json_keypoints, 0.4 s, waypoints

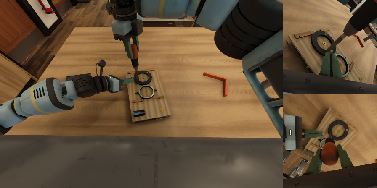R 552 37 227, -6 -10 -99, 86 -51 0, 37. L 517 60 88, 49 -76 -43, -62 -65 43, 2. Base. Camera 197 1 487, 51 1 -86, 1 -100 0
{"right": {"points": [558.6, 49.5, 346.6, 527.3, 51.6, 227.4, 576.0, 22.9, 227.5]}, "left": {"points": [458.1, 150.5, 140.0, 509.9, 52.5, 92.7, 523.5, 66.7, 83.2]}, "base": [0.0, 0.0, 0.000]}

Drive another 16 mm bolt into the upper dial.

{"right": {"points": [558.6, 48.8, 346.7, 543.8, 43.2, 227.3, 561.1, 33.0, 227.3]}, "left": {"points": [471.4, 167.9, 117.8, 536.7, 68.2, 100.4, 542.5, 77.1, 83.4]}, "base": [0.0, -0.1, 0.000]}
